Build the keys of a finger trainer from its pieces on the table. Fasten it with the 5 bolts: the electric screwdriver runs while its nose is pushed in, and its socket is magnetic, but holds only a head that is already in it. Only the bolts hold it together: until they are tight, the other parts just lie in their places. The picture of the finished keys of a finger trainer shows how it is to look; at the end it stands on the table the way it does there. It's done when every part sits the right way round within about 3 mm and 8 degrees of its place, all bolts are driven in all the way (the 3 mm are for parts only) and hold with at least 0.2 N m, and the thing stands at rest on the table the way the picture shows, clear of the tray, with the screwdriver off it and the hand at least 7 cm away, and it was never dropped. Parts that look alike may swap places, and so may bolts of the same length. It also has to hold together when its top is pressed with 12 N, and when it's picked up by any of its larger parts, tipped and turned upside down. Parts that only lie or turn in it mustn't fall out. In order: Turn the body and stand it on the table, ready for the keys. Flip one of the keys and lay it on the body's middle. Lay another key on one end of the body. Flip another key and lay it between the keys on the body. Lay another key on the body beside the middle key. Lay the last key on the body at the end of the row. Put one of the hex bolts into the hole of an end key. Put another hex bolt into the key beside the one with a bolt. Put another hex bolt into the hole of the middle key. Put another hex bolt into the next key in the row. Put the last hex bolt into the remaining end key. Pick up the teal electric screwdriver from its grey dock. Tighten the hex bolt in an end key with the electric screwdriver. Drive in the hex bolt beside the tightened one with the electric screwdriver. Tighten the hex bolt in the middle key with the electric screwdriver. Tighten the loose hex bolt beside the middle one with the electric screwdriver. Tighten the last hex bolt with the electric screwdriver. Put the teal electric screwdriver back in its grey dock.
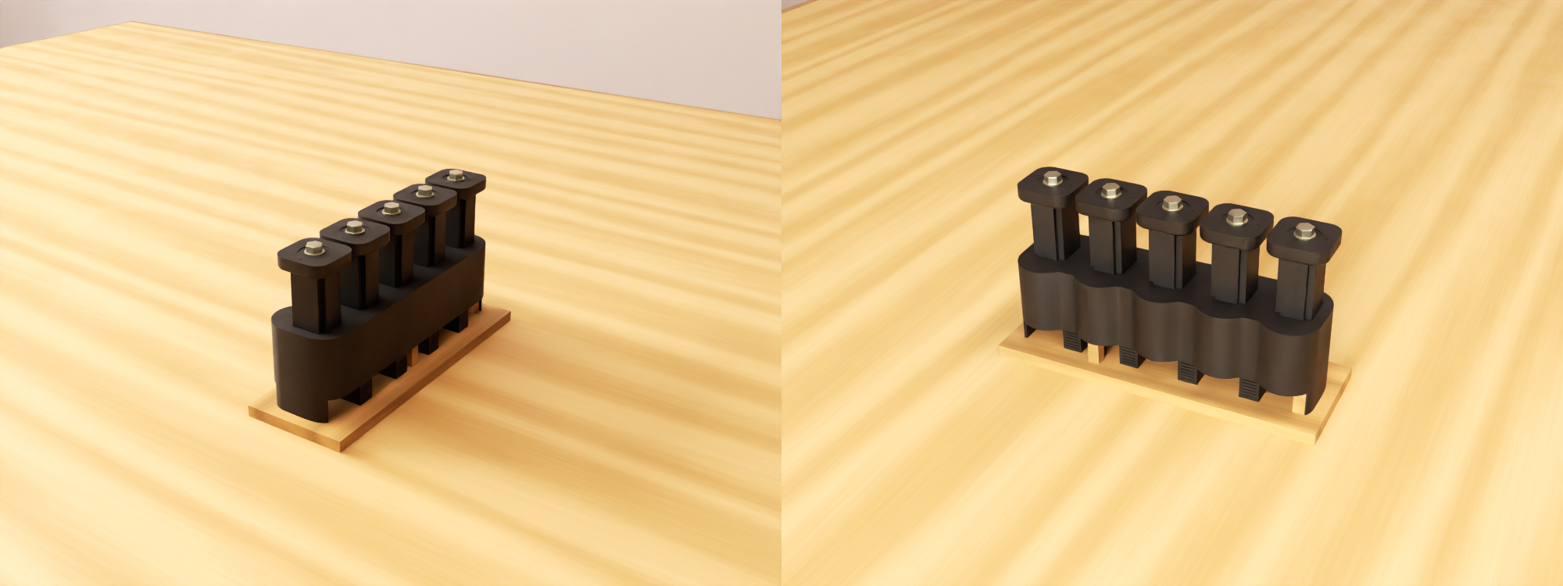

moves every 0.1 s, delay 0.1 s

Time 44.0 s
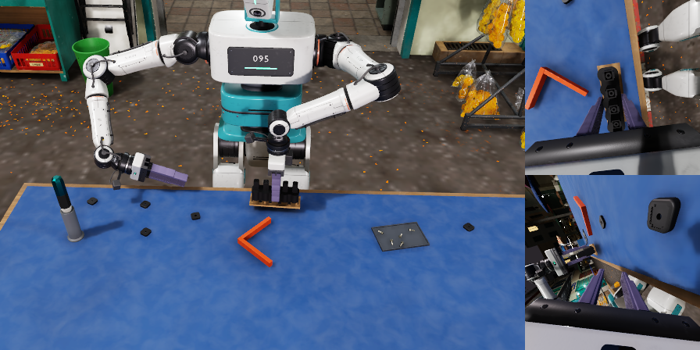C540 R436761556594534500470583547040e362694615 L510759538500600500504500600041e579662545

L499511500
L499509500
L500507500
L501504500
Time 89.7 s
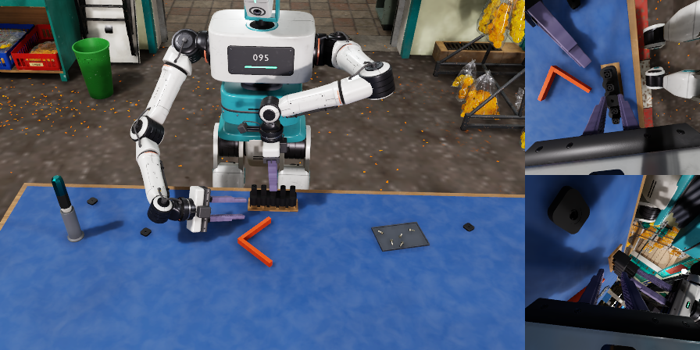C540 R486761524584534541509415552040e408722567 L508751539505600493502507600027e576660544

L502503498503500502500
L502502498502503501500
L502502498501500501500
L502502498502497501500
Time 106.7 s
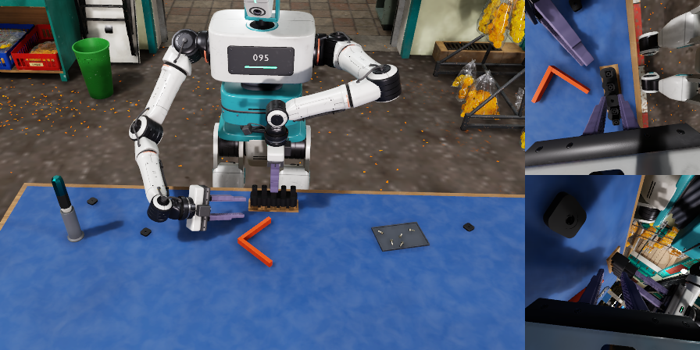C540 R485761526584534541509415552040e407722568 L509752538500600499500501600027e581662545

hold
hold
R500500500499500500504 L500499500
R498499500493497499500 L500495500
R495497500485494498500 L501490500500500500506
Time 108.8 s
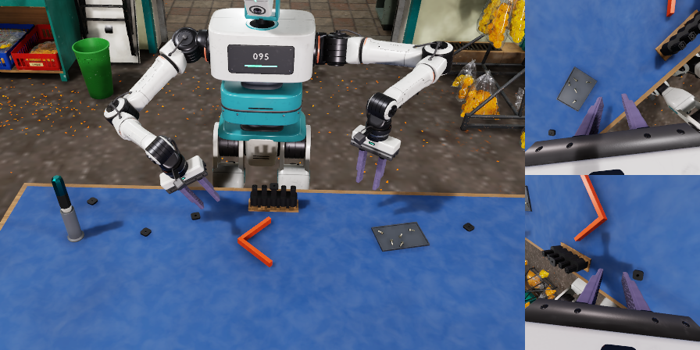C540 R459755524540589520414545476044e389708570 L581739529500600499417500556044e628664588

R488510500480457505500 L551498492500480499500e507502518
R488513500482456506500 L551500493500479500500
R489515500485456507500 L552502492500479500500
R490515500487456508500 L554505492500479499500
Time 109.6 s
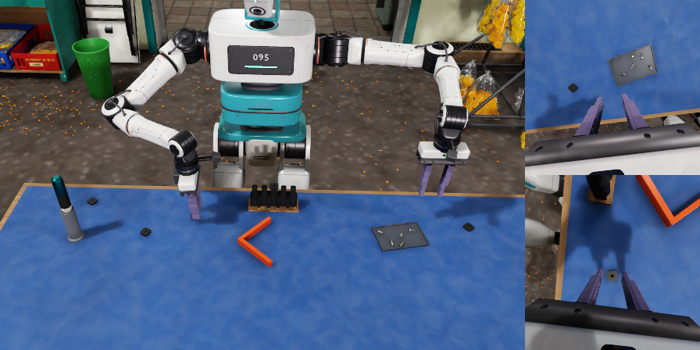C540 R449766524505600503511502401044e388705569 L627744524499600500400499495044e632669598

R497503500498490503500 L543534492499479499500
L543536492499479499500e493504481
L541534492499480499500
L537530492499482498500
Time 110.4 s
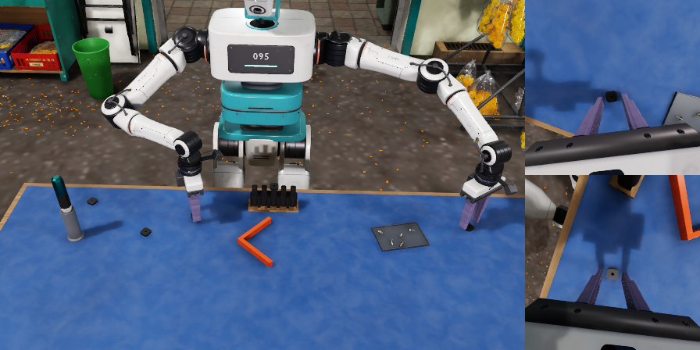C540 R448768524500600500530500405044e388704569 L660768520500600500417500444044e626676582

hold
hold
hold
hold
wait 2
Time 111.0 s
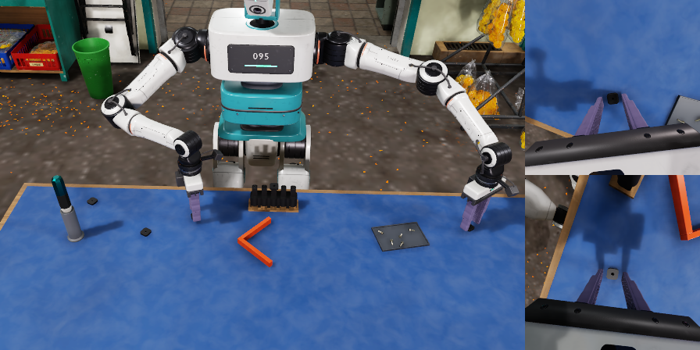C540 R448768524500600500530500405044e388704569 L660769519501600500418501443044e625676581

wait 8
R500500500500500500491
R500501500
R499503499
R499504499
R499504499
R499504500
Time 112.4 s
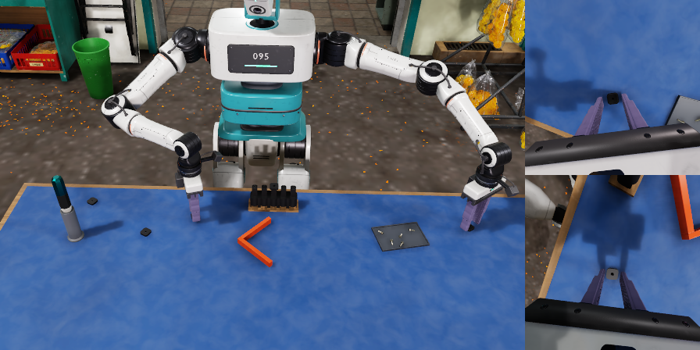C540 R447769523500600500530500405035e388704569 L660769519501600500418501443044e625676581

R500504500
R500504500
R500504500
R500504500
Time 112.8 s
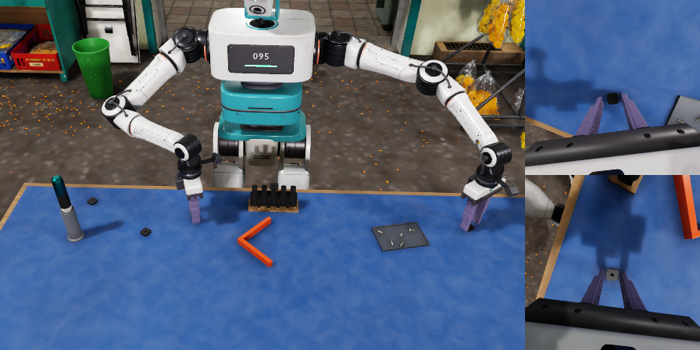C540 R447771523500600500530500405035e388705569 L660769519501600500418501443044e625676581

R500505500
R500500500
hold
hold
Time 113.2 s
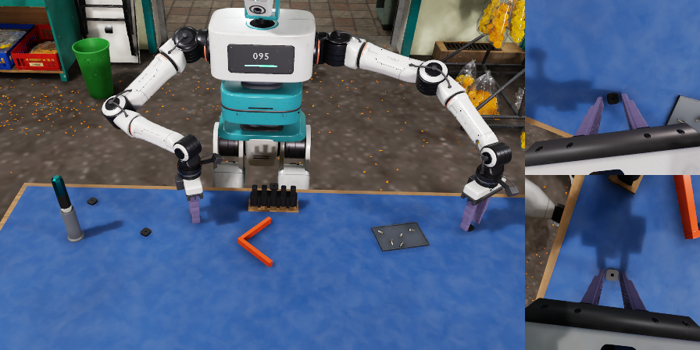C540 R447771523500600500530500405035e388705569 L660769519501600500418501443044e625676581

hold
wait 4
R500499500500500500493
hold
R500499500
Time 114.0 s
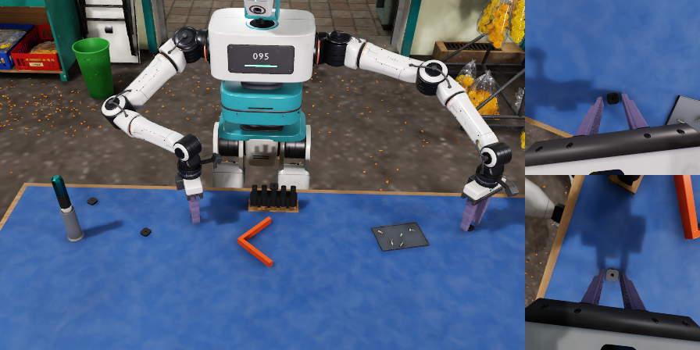C540 R447771523500600500530500405035e388705569 L660769519501600500418501443044e625676581

hold
hold
R499500500500500500472
hold
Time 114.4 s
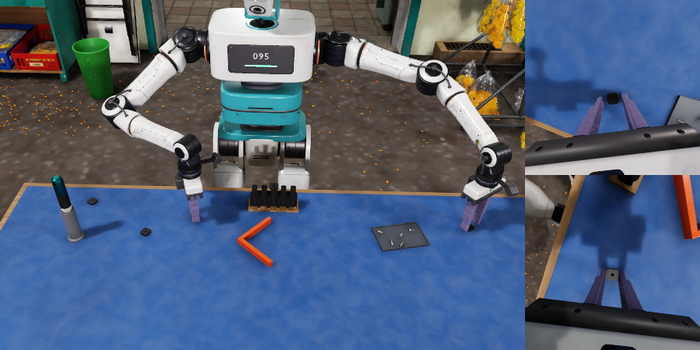C540 R447771523500600500530500405027e388705569 L660769519501600500418501443044e625676581

R500499500
R501495500
R501490500
R500488500
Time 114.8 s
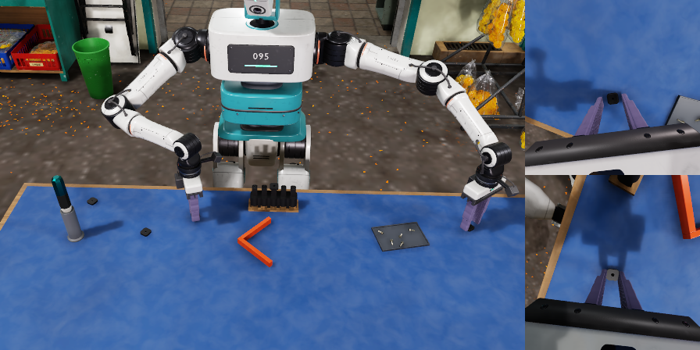C540 R447769523500600500530500405027e388704569 L660769519501600500418501443044e625676581

R500488500
R500493501
R500498501
hold
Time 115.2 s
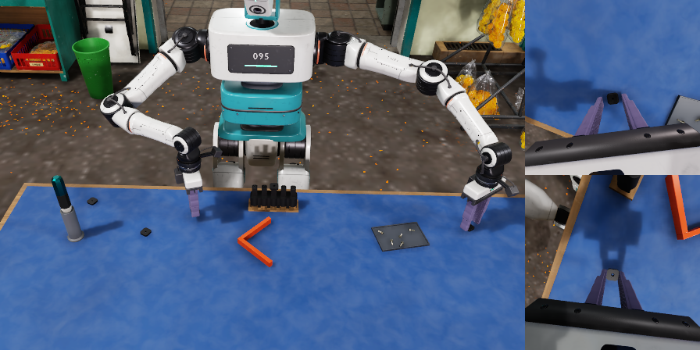C540 R447765524500600500530500405027e387703569 L660769519501600500418501443044e625676581

hold
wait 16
R503495501500501500500
R508488502
R517478503500503500500
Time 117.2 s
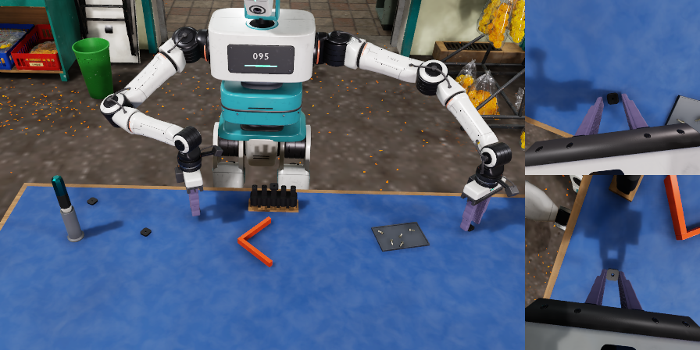C540 R448764524500600500529500404027e387703568 L660769519501600500418501443044e625676581

R525468504501504500500
R530462506501504500500e517483478
R533459506500505500500e516470475
R536466506500505500500e519464474
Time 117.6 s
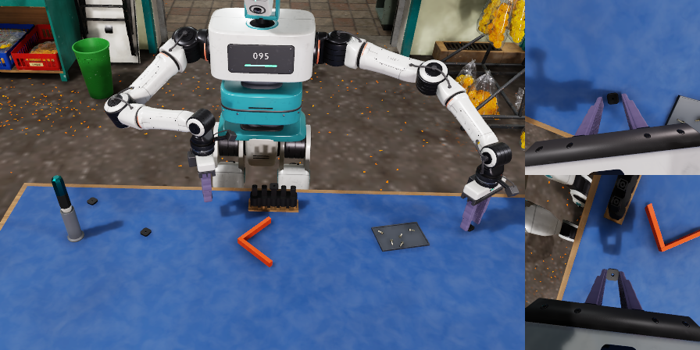C540 R460749526500600500523500403027e393698561 L660768519501600500418501443044e625676581

R540476506501505500500e524469476
R544487507501505499500e530477478
R547495507500505499500
R549499508500505499500
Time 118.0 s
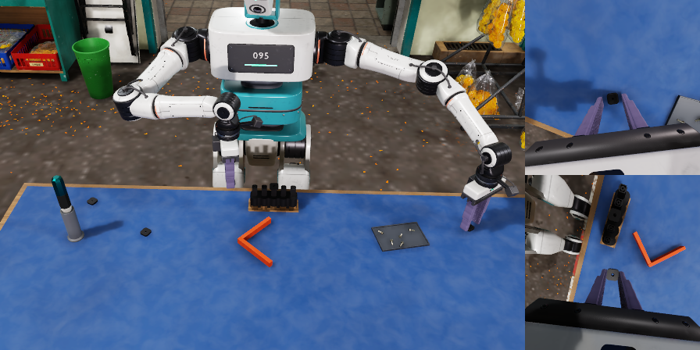C540 R478740530500600501516501401027e405685551 L660769519501600500418501443044e625676581

R550500509500505499500
R550502509499505500500
R551505509499505500500
R550508509500505499500
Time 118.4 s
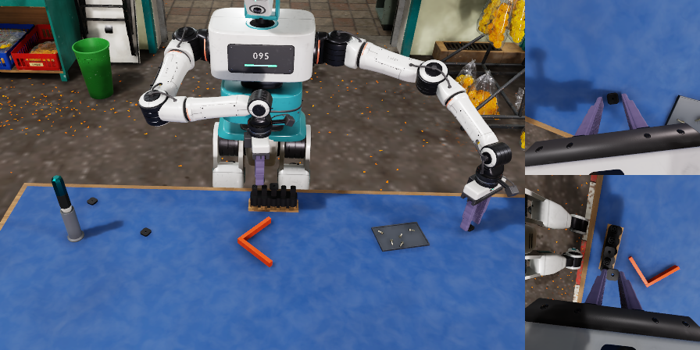C540 R500740534499600501508501400027e424685545 L660768519501600500418501443044e625676581

R547512509500505499500
R537512507499504499500
R525509505499502499500
R513505503
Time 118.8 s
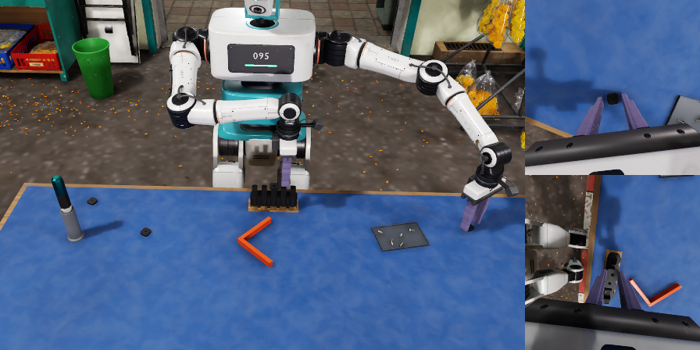C540 R518745538499600500501500400027e443686544 L660769519501600500418501443044e625676581

hold
R500500499
R500500499
R500500500500501500500
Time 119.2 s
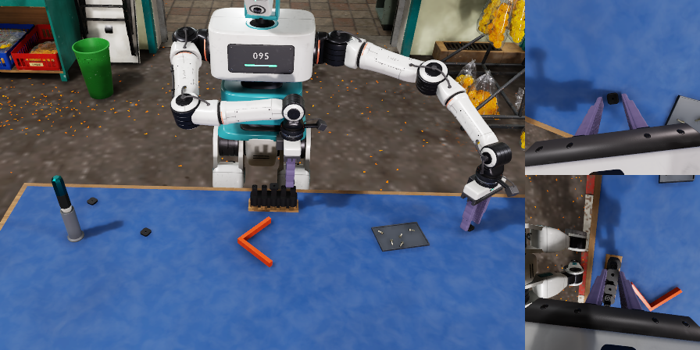C540 R520746539500600500501500400027e446687545 L660769519501600500418501443044e625676581

hold
hold
hold
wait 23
R501500500501500501500
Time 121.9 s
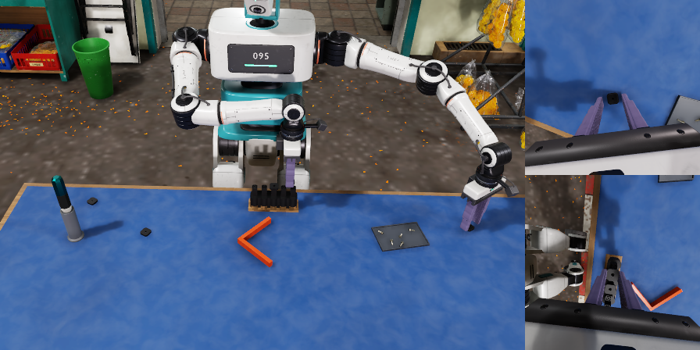C540 R520746539500600500500500400027e446687545 L660769519501600500418501443044e625676581

R503501499502500502500
R504503499502500502500
R504503500502500502500
R504503500502500502500
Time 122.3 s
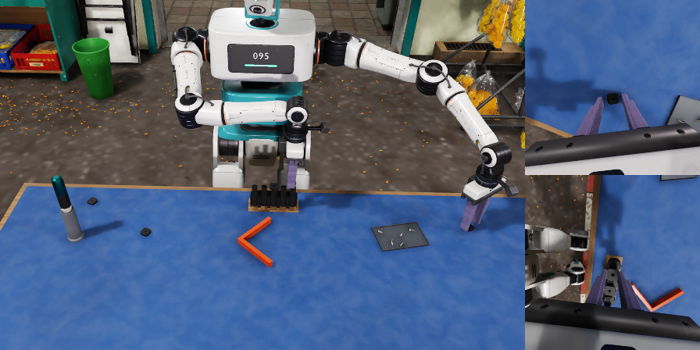C540 R522747539497600503500503400027e449686545 L660769519501600500418501443044e625676581

R504503499502500502500
R503503499503500502500
R503502499503500502500
R504502499502500503500
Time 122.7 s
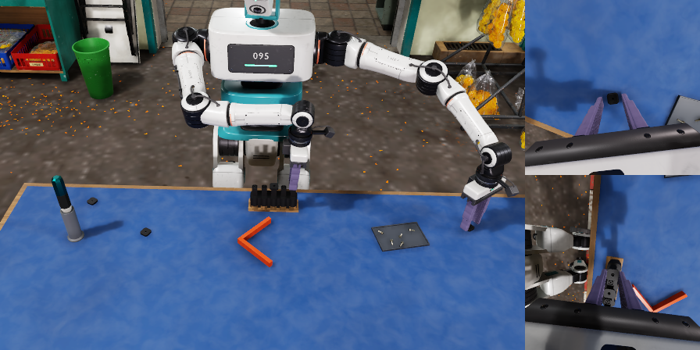C540 R523748538494600507500507400027e453686546 L660769519501600500418501443044e625676581

R503503499501500502500
R501504500
R500505500
R500504499
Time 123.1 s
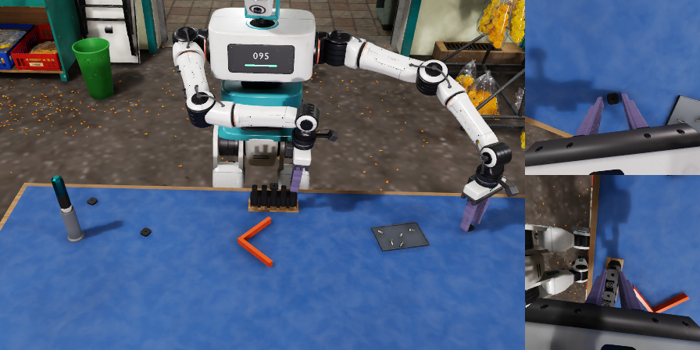C540 R524749538492599509500509400027e456686547 L660769519501600500418501443044e625676581

R500504499
R500505500
R500504500
R500500500
hold
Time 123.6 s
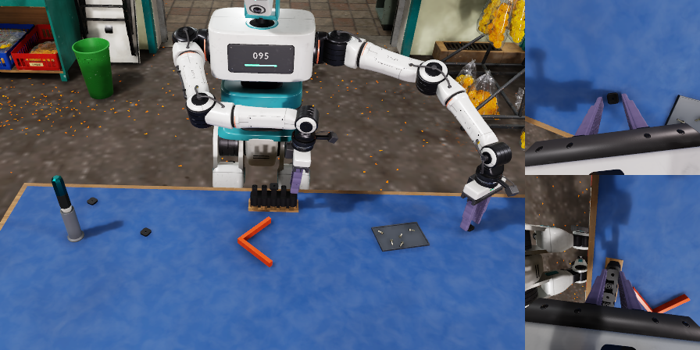C540 R524751538492599508499508400027e456687547 L660768519501600500418501443044e625676581

hold
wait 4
R499501501
R498501503
R498502503
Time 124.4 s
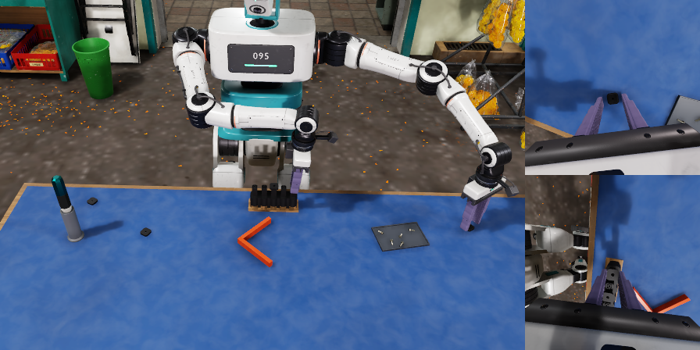C540 R524751538492599508500508400027e456687547 L660769519501600500418501443044e625676581

R498502502501502501500
R498502502500500500500
R498503503499496498500
R498503503498497497500
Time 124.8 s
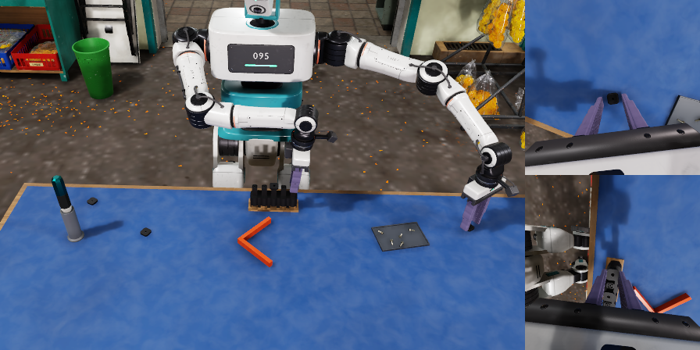C540 R524750538492599508499508400027e455687547 L660769519501600500418501443044e625676581

R498503502498502498500
R497504502498502498500
R497504503499497499500
R497504503499497499500
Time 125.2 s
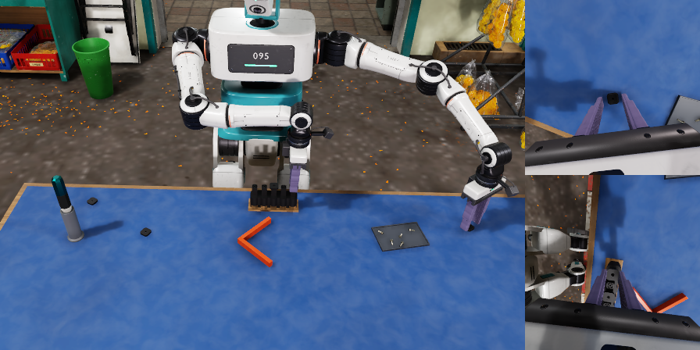C540 R524750539497600503500503400027e451688546 L660769519501600500418501443044e625676581

R499503502499501498500
R499502501499503499500
R500502500499501499500
hold
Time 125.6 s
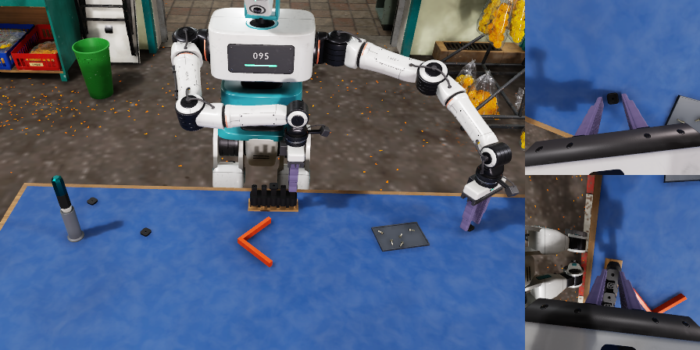C540 R523751539500600501501501400027e449689545 L660769519501600500418501443044e625676581

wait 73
L500500500500500500492
L500501500
L500503500500501500500
L499504499
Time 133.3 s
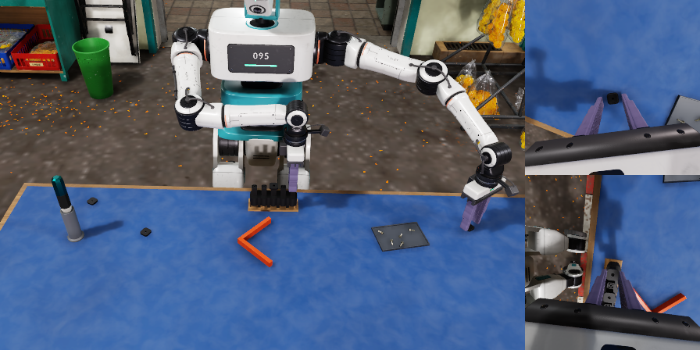C540 R523751539500600500501500400027e448689545 L660769519501600500418501443044e625676581

L499504499500501500500
L499504500
L500504501
L500504501
